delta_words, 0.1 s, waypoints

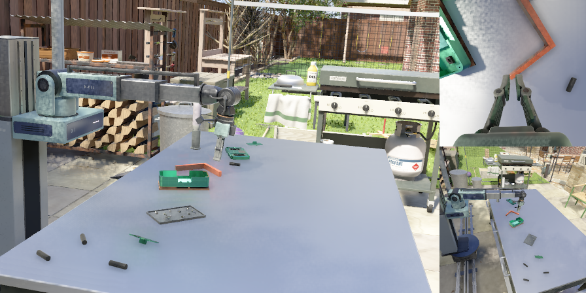R 18 480 1901, -14 99 2, 15 0 99, 11. Base. Camera 555, 1 23 97, 100 -5 0

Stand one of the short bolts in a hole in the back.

R left 18 down 3 near 46 ccw 12 tipright 1 B500500500
